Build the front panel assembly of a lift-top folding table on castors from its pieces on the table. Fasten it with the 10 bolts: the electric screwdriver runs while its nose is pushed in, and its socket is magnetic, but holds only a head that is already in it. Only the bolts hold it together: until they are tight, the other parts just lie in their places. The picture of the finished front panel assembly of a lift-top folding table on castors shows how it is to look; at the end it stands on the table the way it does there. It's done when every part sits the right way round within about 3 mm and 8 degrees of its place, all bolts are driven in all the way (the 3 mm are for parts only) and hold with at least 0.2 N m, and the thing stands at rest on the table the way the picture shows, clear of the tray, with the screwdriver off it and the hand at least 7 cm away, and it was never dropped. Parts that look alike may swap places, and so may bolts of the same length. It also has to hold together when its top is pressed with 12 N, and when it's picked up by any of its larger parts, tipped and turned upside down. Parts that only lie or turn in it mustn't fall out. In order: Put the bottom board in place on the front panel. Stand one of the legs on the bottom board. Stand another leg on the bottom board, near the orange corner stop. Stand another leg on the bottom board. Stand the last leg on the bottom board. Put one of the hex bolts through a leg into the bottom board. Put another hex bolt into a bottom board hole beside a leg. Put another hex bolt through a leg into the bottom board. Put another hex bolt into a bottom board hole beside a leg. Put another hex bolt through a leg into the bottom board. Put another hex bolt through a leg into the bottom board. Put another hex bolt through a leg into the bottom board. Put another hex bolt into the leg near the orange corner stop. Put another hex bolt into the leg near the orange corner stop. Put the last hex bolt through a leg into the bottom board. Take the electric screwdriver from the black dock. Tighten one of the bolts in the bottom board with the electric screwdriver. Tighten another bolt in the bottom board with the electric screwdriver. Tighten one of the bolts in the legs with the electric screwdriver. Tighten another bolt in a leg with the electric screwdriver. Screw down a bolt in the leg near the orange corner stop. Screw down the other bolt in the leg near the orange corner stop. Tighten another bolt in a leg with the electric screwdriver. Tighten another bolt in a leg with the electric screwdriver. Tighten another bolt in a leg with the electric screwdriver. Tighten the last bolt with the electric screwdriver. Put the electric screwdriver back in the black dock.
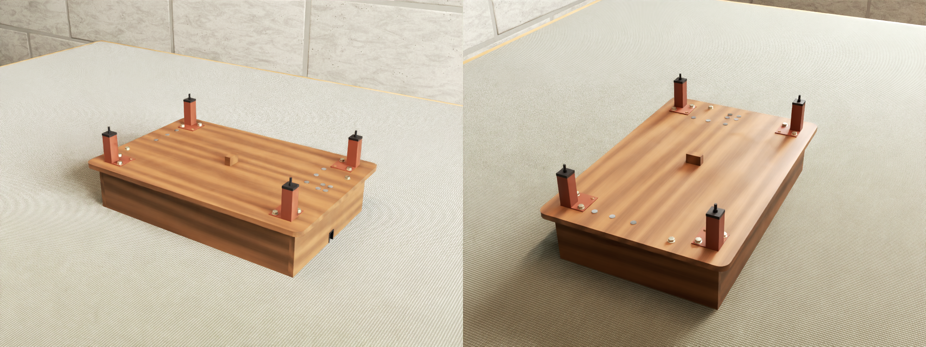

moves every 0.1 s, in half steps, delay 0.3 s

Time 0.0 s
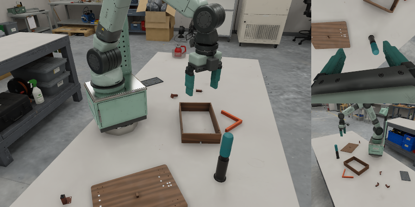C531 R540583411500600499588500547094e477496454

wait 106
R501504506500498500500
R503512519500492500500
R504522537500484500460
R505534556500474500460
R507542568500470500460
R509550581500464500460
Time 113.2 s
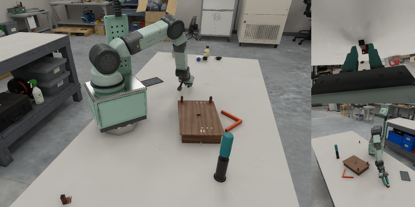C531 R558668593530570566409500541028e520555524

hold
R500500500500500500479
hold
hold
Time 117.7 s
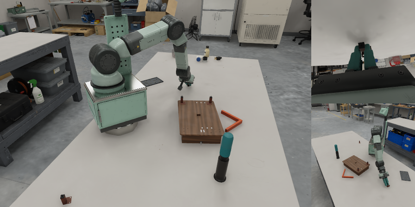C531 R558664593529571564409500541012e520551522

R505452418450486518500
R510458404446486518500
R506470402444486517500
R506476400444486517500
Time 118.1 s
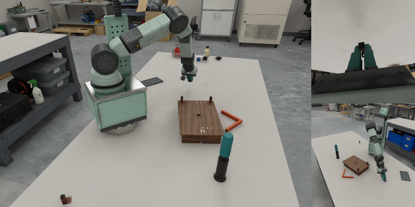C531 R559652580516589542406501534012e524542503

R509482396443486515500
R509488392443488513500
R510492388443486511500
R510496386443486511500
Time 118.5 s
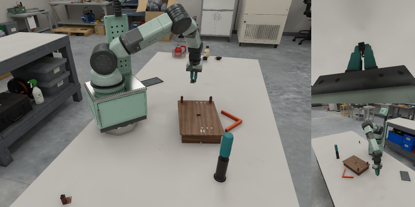C531 R561646558502600504403501524012e525540499

R513496383446488509500
R513494385452490506500
R513492383457490505500
R512490387463490504500
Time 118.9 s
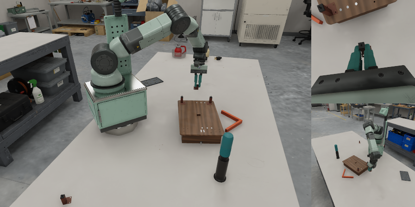C531 R563645533495593463401500514012e524542503

R514490387471492501500
R513488393480496501500
R514486389484498501500
R516486391490498500500e502482448
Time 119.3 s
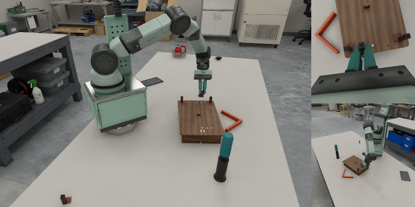C531 R566642507496579439400501507012e525541501

R515488393494498501500
R515490393496498501500
R515492393496498499500
R513494397496500499500
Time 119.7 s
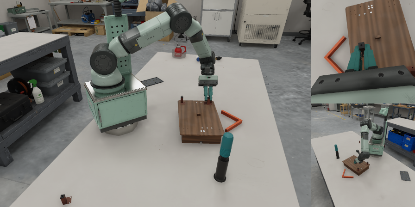C531 R568640486497574433400500505012e525538494

R513498397
R513510405
R511524423
R507536444
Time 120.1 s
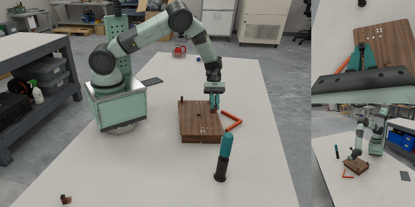C531 R572638459497572431400500505012e525535479

R505540468
R503536484
R501524496
R500514500
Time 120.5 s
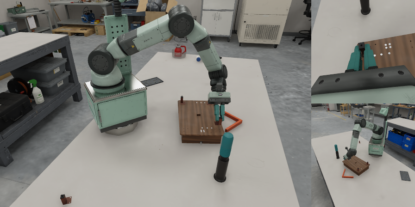C531 R573646447497572431400500505012e527540473

R500506500
R500502500
R500502500
hold
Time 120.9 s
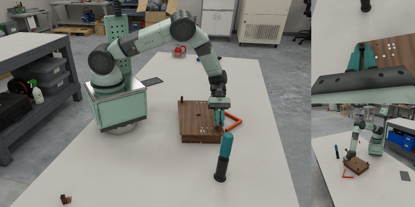C531 R573649446497572431400500505012e528542473

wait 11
R500504500
R500506500
R500506500
R500504500
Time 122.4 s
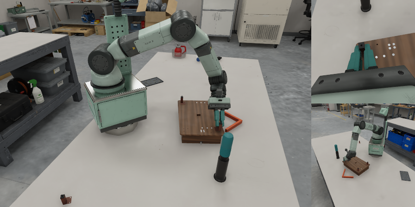C531 R573649446497572431400500505012e528543473

R500504500
hold
R500502500
R500502500
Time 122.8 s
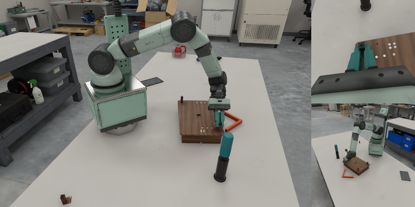C531 R573651446497572431400500505012e528543473

R500502502
R500502502
hold
R498500500
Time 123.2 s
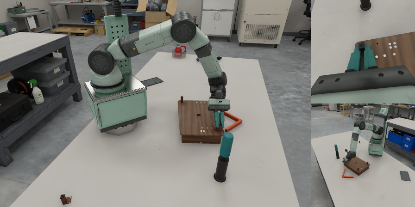C531 R573651446497572431400500505012e528544474

hold
R500502498
hold
R501500496
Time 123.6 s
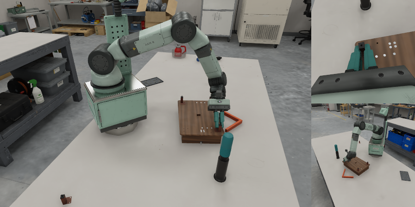C531 R573652446497572431400501505012e528544474

R502500498
hold
R502502502
hold
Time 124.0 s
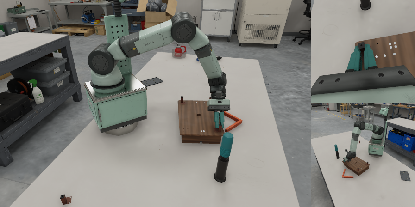C531 R573652446497572431400500505012e529544473

R500502502
R498502500
hold
hold
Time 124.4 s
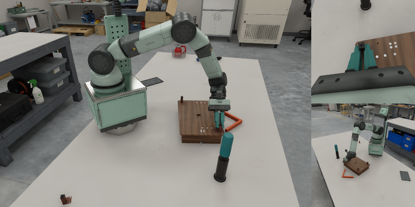C531 R574652446497572431400500505012e529544474

hold
R500500500
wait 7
R500500500500500500514
R500500500500500500513
hold
hold
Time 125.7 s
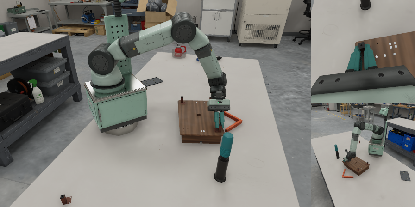C531 R573652446497572431400500505012e529544474

R500498500
R501486506
R500472514
R501462518
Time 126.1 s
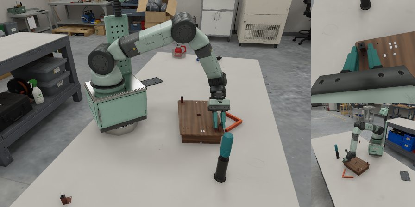C531 R573652446497572431400500505025e529544474

R501458520
R501464518
R500474514
R499486506
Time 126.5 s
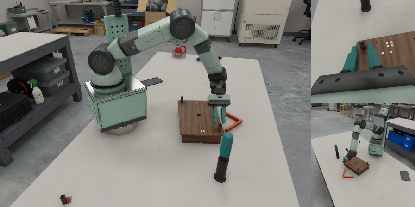C531 R574644449497572431400501505025e526539475

hold
hold
hold
hold
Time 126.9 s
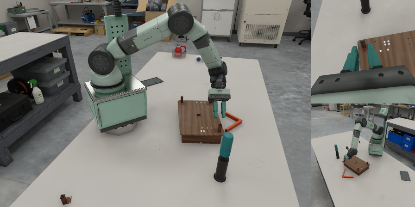C531 R574641451497572431400500505025e525536476

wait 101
R496492497
R489476494502502500500
R468472483504506499500e478464474
R442478468508512499500
R424492459510514500500
R414500454512516498503
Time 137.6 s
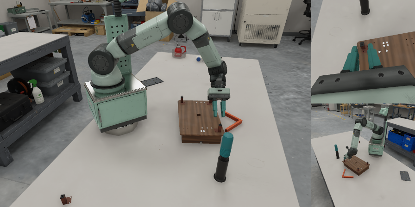C531 R572638451496572431400500505025e524534475

R409506451514518498500
R409508451514518498500
R409508451512518498500
R407506448512520498500
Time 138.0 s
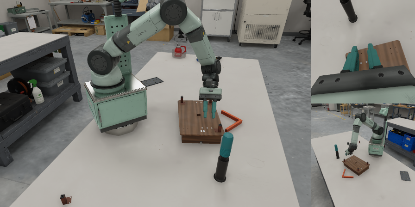C531 R554636441490578438401501517025e515522464

R411506449512518498500
R411508451513518496500
R411508451513518496500
R409506449511518496500
